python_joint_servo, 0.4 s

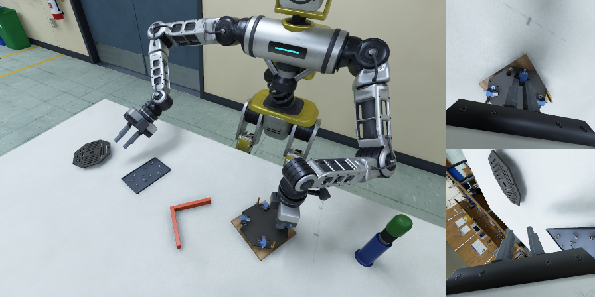R joints 14 81 -52 117 -8 -53 35, 448 -437 95, 79 -33 -52, -30 53 -79, 27. L joints 37 26 -43 95 -136 106 149, 446 161 51, 1 0 -100, 96 29 1, 11. Torso joints 411. Base. Camera 842 157 658, -66 -32 -68, -47 88 4
right.servo_j([0.250, 1.407, -0.907, 2.036, -0.134, -0.923, 0.609])
right.gripper.move(0.027)
left.servo_j([0.653, 0.451, -0.747, 1.658, -2.380, 1.842, 2.604])
left.gripper.move(0.011)
torso.move(0.411)
base.move(0.000, 0.000, 0.000)

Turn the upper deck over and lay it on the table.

right.servo_j([0.238, 1.364, -0.942, 1.957, -0.158, -1.154, 0.448])
left.servo_j([0.653, 0.451, -0.747, 1.658, -2.379, 1.842, 2.603])
left.gripper.move(0.000)
